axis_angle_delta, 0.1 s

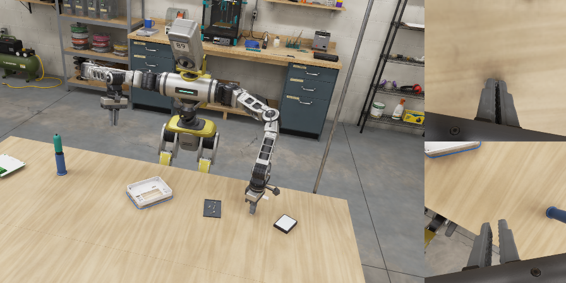R 379 -278 264, 20 0 -98, 71 -69 14, 11. L 511 425 18, 1 0 -100, 94 -35 1, 3. Base. Camera 1746 375 1036, -86 -11 -49, -18 98 9

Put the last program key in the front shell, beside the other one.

right position: 0.0 0.0 0.0
left position: 0.0 0.0 0.7; gripper: 0.0
base: 0.0 0.0 0.0
